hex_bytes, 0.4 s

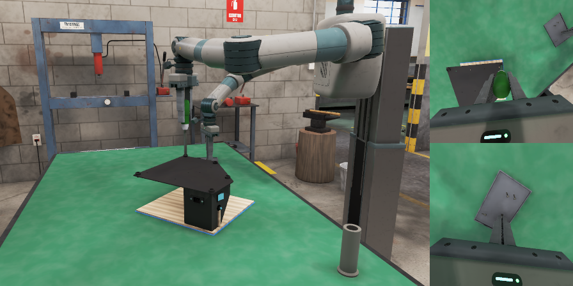R -27 471 1636, 0 100 0, -41 0 91, 2. L -113 211 1260, 0 100 0, 48 0 88, 36. Base. Camera 486, 0 24 97, 100 0 0

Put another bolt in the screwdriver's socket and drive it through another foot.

800800800800800800FFF7FD80F815800800800CB6800800800
